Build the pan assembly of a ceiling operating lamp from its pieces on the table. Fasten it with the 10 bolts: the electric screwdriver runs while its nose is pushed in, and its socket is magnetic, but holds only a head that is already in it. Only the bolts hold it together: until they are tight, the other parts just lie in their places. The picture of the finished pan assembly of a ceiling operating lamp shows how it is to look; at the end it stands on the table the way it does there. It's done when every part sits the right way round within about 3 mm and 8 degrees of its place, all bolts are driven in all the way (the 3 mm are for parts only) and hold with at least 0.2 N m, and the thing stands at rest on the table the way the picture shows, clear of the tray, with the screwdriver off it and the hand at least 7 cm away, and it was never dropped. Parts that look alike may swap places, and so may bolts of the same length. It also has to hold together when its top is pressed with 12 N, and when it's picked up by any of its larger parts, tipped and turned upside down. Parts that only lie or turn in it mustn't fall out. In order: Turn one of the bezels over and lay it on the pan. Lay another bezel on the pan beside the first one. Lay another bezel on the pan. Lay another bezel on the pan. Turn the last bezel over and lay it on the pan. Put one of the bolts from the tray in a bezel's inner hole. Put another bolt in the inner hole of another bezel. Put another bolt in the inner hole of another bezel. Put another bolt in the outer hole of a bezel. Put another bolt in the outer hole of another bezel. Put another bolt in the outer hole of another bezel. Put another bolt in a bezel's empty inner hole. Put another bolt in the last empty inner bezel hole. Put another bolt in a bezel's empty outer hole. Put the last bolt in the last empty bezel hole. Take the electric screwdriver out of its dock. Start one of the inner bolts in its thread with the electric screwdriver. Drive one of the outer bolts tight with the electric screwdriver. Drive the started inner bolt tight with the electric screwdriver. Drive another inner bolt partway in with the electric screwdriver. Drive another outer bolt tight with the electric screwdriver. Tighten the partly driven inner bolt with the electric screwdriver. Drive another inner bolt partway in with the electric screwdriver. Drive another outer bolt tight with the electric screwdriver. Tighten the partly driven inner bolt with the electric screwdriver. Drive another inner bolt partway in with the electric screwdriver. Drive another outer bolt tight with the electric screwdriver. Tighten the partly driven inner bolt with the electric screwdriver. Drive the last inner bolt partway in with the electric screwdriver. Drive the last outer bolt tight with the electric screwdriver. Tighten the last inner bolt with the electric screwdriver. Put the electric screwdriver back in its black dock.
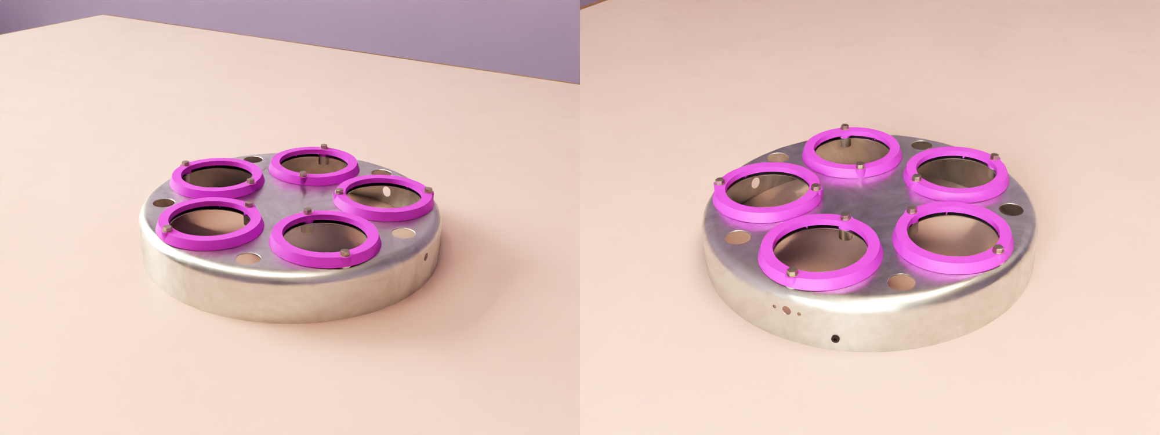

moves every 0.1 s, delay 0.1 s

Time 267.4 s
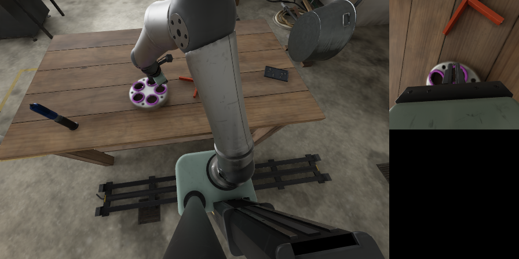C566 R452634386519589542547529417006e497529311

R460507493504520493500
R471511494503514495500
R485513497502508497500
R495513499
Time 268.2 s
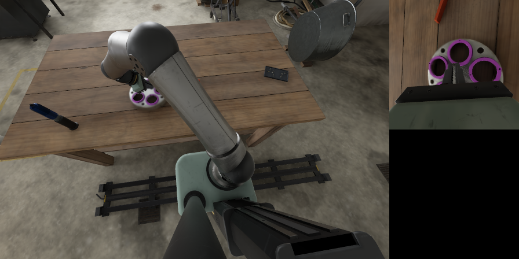C566 R439640384536584540529531409006e480542314

R501500500
hold
R500500500
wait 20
R500501499
R501503498
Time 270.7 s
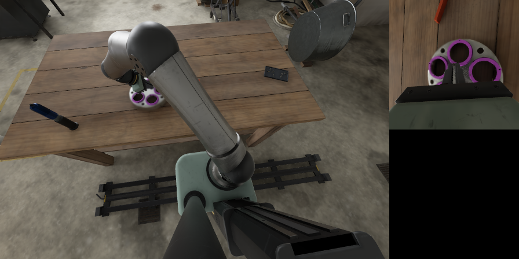C566 R439640384536584540529530409006e480542314

R502505498
R501505498
R500504498
R500503499
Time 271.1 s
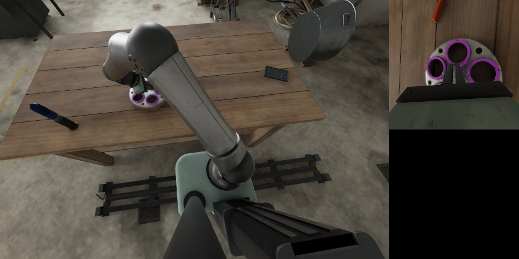C566 R439642383536584540529530409006e480542314

hold
R500500500
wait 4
R499500500
hold
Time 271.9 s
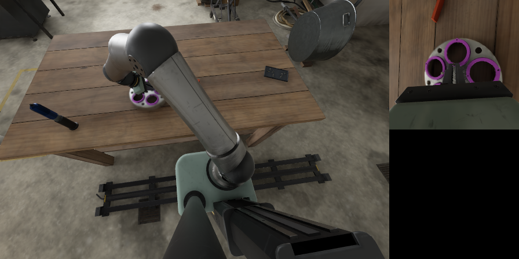C566 R439643383536584540529530409006e480542314

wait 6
R500500501
R500501501
R500502501
R500503500
